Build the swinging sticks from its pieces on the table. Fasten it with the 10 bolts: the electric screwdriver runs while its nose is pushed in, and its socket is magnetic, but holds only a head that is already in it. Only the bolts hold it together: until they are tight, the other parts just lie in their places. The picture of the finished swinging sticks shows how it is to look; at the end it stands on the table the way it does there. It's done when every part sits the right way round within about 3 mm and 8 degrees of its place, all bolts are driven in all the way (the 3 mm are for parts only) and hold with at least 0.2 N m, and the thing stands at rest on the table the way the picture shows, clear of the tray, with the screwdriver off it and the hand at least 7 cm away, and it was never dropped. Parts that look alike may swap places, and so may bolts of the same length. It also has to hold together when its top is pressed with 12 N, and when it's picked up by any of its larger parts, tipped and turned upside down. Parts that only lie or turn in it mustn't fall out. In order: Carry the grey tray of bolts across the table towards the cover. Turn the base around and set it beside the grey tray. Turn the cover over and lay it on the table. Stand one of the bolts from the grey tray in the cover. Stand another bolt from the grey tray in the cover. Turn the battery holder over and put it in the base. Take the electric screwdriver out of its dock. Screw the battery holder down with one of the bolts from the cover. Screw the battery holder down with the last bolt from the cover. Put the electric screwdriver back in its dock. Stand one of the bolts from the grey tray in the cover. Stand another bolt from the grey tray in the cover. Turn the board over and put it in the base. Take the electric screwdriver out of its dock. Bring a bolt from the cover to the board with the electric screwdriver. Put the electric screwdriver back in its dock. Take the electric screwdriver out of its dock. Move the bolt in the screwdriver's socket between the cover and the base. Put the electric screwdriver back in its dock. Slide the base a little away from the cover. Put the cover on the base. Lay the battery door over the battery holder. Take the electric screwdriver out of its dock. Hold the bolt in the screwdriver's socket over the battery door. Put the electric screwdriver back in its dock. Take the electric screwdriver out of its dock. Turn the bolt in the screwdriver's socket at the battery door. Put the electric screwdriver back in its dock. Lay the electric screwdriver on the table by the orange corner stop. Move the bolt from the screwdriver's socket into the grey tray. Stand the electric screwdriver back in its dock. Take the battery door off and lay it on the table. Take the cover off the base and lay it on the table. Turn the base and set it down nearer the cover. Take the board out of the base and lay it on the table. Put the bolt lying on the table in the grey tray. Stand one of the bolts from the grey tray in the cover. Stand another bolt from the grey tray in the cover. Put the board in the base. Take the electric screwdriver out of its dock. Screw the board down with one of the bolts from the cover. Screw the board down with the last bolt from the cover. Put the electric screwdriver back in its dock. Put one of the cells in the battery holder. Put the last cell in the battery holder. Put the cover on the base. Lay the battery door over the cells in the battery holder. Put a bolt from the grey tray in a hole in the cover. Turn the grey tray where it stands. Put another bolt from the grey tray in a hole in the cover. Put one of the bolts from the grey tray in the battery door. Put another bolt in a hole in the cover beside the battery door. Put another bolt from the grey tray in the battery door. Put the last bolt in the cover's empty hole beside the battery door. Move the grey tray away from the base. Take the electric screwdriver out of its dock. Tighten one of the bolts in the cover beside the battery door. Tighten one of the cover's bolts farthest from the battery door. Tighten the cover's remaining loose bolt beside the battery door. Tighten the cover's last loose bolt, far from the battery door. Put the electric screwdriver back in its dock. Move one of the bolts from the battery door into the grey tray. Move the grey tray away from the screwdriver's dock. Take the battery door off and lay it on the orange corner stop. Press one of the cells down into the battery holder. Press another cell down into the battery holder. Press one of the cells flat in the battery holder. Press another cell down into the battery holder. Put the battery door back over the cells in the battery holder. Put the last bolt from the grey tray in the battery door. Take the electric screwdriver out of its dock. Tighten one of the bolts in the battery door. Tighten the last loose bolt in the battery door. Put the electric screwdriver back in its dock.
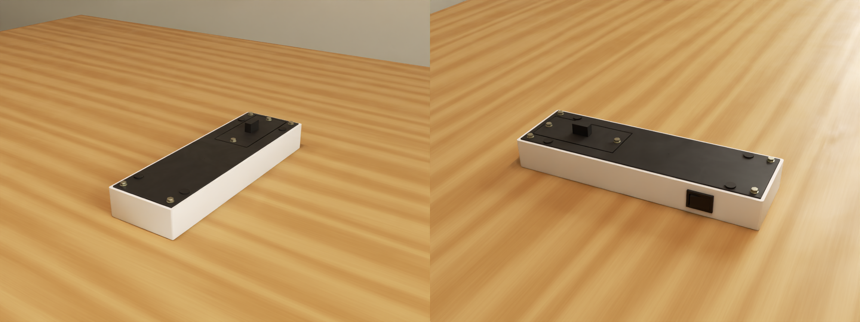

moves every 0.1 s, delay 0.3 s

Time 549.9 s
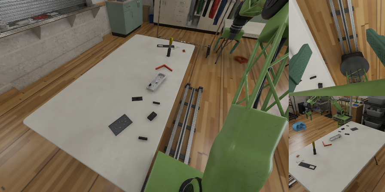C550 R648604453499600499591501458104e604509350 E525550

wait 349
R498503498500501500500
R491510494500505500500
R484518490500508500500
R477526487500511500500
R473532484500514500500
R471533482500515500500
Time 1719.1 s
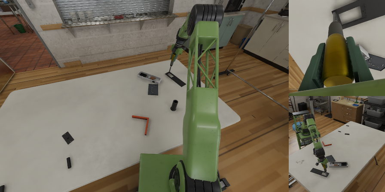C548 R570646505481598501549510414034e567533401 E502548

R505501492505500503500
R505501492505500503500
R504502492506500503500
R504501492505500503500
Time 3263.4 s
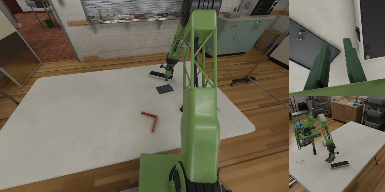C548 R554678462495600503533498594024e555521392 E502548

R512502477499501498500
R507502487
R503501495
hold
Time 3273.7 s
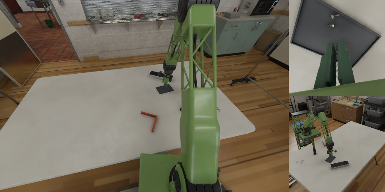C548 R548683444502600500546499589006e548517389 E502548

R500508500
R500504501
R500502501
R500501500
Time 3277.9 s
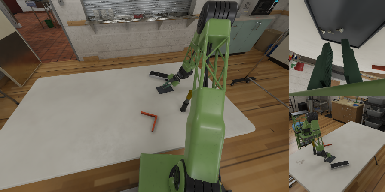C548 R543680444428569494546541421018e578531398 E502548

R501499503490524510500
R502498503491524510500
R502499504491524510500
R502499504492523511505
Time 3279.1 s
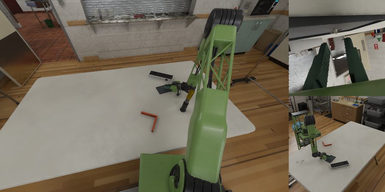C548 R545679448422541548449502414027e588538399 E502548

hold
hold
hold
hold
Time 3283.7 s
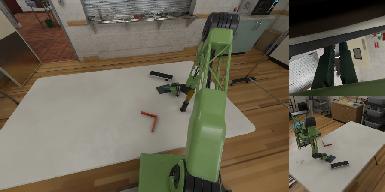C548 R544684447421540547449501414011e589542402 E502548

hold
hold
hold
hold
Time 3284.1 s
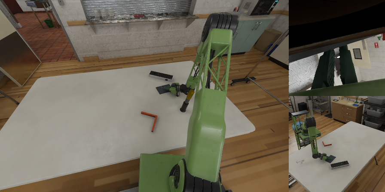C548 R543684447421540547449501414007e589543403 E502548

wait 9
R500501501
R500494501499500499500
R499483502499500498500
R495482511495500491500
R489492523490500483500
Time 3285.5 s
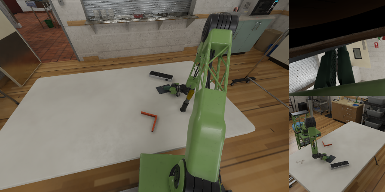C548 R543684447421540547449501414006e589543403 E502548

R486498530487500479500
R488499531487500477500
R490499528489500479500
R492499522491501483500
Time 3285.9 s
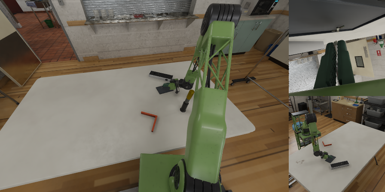C548 R541679453427553543450500414006e580531397 E502548

R494499518492501486500
R494498516493500487500
R494498516494500488500
R494499517494500489500
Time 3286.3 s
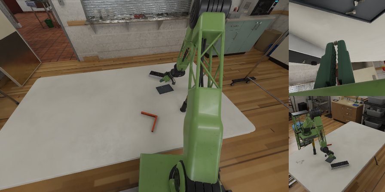C548 R536678464447579531450500414006e563523394 E502548

R494500517494500489500
R493500516494500490500
R493498517495500490500
R492498520494500489500
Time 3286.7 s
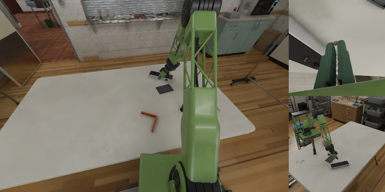C548 R534677472462590522450500414006e554523394 E502548

R491498522494501489500
R490498524494501489500
R487496530494500488500
R483495538493500486500
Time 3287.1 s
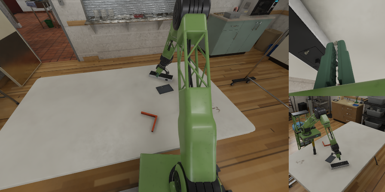C548 R530677480476596514450500413006e546526397 E502548

R482495541493500486500
R483495539494500488500
R488495529495500491500
R493496518497500494500
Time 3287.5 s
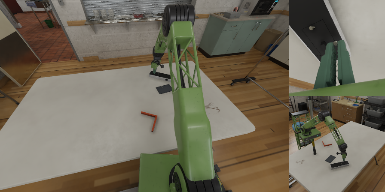C548 R524675493494600504450500414006e535536403 E502548

R497498510499500497500
R499500505
hold
R500499500500500500500
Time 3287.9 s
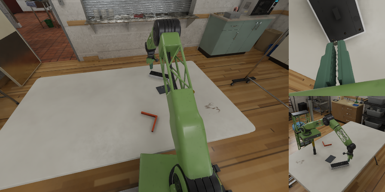C548 R519672506508600496450500414006e527550411 E502548

hold
hold
hold
hold
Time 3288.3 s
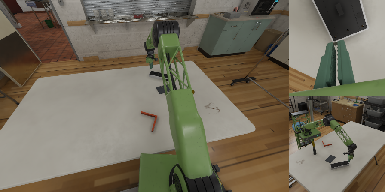C548 R518672507509599495450501414006e526551411 E502548

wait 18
R500502500
R500506500
R500510501
R500512501
R500512501
R500510501
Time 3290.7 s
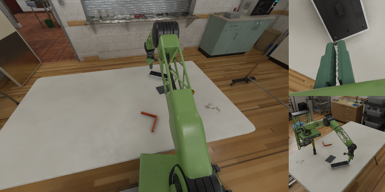C548 R518674507509599495450500414006e526552412 E502548

R500507500
R500504500
R499502500
hold
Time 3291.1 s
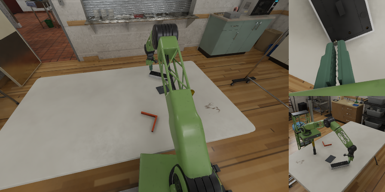C548 R518679508509599495450500414006e526555413 E502548

R500500500
hold
hold
hold
hold
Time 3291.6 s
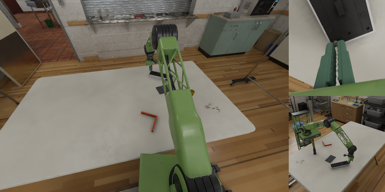C548 R518680508509599495450501414006e526556414 E502548

hold
hold
hold
hold
hold
R501500501
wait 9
R500502500
R500504500
hold
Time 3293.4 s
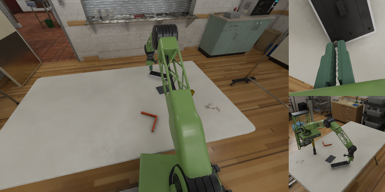C548 R518680508509599495450501414006e526556414 E502548

hold
hold
hold
hold
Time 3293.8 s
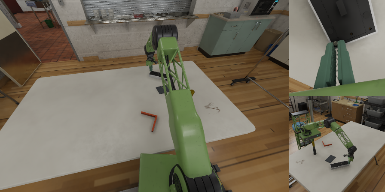C548 R518681508509599495450501414006e526556414 E502548

hold
hold
hold
hold
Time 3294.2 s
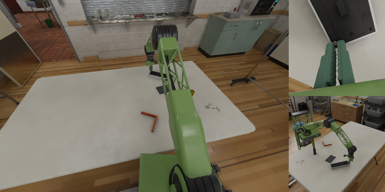C548 R518681508509599495450501414006e526556414 E502548

R500501500
R500502500
R500502500
hold
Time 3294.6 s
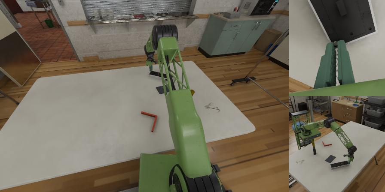C548 R518681508509599495450501414006e526556414 E502548

hold
hold
hold
hold
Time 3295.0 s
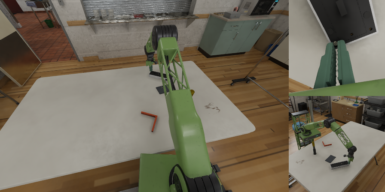C548 R518681508509599495450501414006e526557414 E502548

hold
hold
hold
hold
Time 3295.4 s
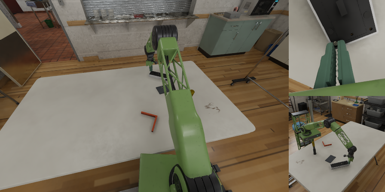C548 R518681508509599495450501414006e526557414 E502548

hold
hold
hold
hold
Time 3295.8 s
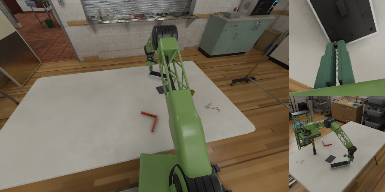C548 R518681508509599495450501414006e526557414 E502548

hold
hold
hold
hold
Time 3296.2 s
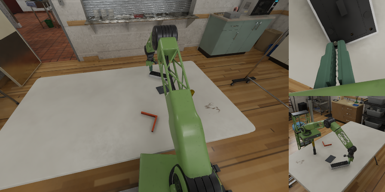C548 R518681508509599495450501414006e526557414 E502548

hold
hold
hold
hold
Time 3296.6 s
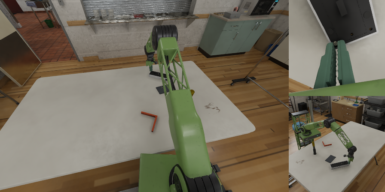C548 R518681508509599495450501414006e526557414 E502548

hold
hold
hold
hold
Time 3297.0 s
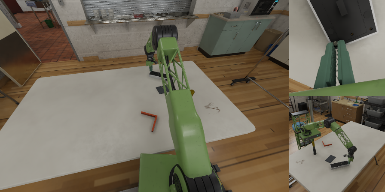C548 R518681508509599495450501414006e526557414 E502548

hold
hold
hold
hold
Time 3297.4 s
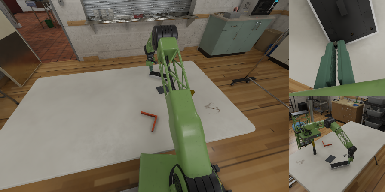C548 R518681508509599495450501414006e526557414 E502548

hold
hold
R500500500500500500515
R500500500500500500505
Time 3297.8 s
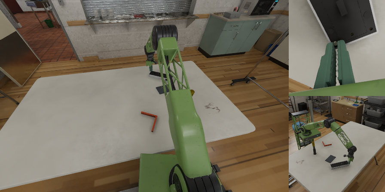C548 R518681508509599495450501414006e526557414 E502548

hold
hold
hold
hold
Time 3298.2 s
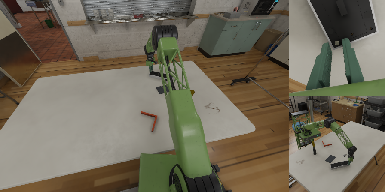C548 R518681508509599495450501414014e526557414 E502548

R500495499
R500484499
R501478496499495500500
R504484490498487501500
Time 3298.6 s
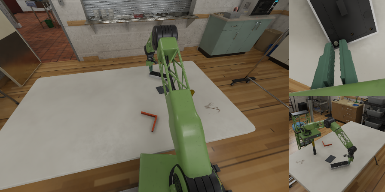C548 R518681508509599495450500414011e526557414 E502548

R507494486498480502500
R509498484498475502500
R509500482497473502500
R509501482497473503500
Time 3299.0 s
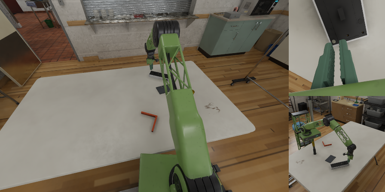C548 R520674505509599495462499407011e526551411 E502548

R509501482497473503500
R510502481498473502500
R510503481498473502504
R509502480498473502500
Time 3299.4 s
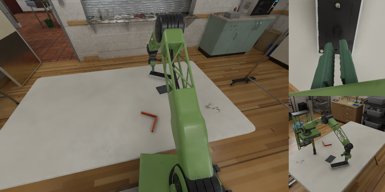C548 R523674497507600495503495400011e529544407 E502548

R508503481498473502500
R507502481498472502500
R508500481498472502500
R509501481498473502500
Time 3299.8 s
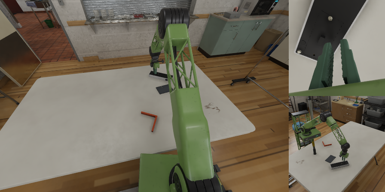C548 R528676489506600496544493410015e532537404 E502548

R510501482498473502500
R511500481498473502500
R510501480498473502503
R508502480499473502500
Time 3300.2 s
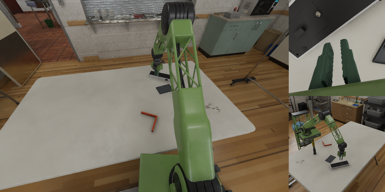C548 R531676480505600496577493437015e535532400 E502548

R508502479499472501500
R509502479499472501500
R509503481499473502500
R509502481499473502500
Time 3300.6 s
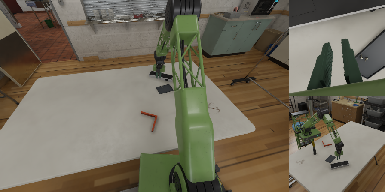C548 R535677471504600497597495475018e538527397 E502548

R508502481499473501506
R508503481499473501500
R508504480499472501500
R509502480500472501500
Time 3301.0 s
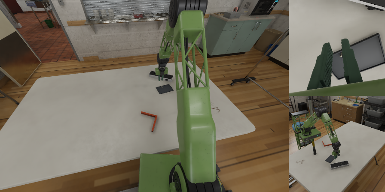C548 R539678462504600498598497517019e541522393 E502548

R509502480500473501500
R510503480500473501500
R509503481500473501500
R508501482500475501500
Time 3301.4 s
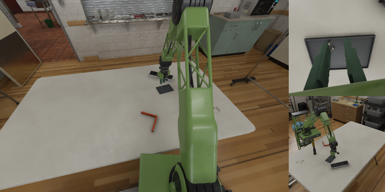C548 R543679453503600499582498557024e544519390 E502548

R507500486499480501500
R506500491499486501500
R504500494500491500500
R501500497500495500500
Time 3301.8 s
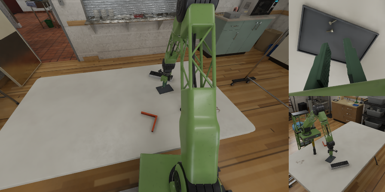C548 R547680445502600501554498584024e547516388 E502548

hold
R500501500
hold
hold
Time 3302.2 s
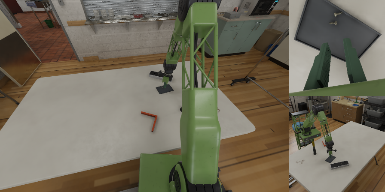C548 R549680443501600501543499590024e549515387 E502548

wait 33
R499500500500502500500
R495502502500506500500
R491503504500509500494
R490504505500510500500
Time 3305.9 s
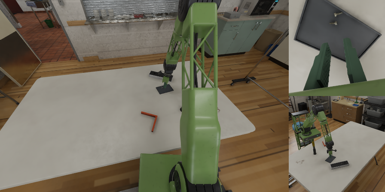C548 R549680443501600500544499590024e549515387 E502548

R492504504500510500500
R494508502500506500500
R496510501500503500500
R498511501
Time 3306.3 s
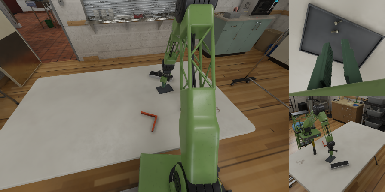C548 R545682445501600500556499583018e546516388 E502548

R500510501
R501506500
R501502500
hold
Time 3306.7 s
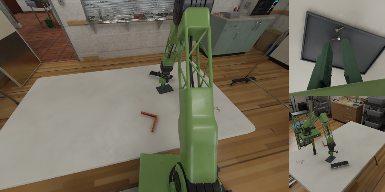C548 R544686445501600500560499580018e545519391 E502548

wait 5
R499501500
R499503500
R499504500
R500504500
